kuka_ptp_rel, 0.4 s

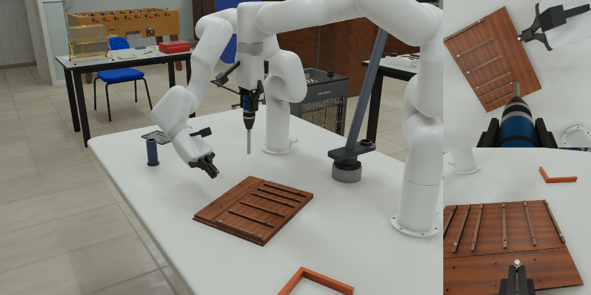R joints 10 23 -4 119 60 72 -141, 481 -98 111, -28 78 -56, 94 34 0, 2. L joints 38 2 14 99 -1 77 53, 362 -64 321, 1 -1 -100, 0 -100 1, 37. Camera 1018 978 688, -44 -81 -39, -88 48 -3

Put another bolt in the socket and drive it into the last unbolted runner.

R: PTP_REL {A1 -6.55, A2 4.36, A3 -0.59, A4 -5.80, A5 0.93, A6 11.82, A7 -2.35}
R: GRIP(0.0)
L: PTP_REL {A1 -0.37, A2 16.19, A3 -1.02, A4 -24.61, A5 -3.19, A6 9.17, A7 -2.26}
L: GRIP(27.5)
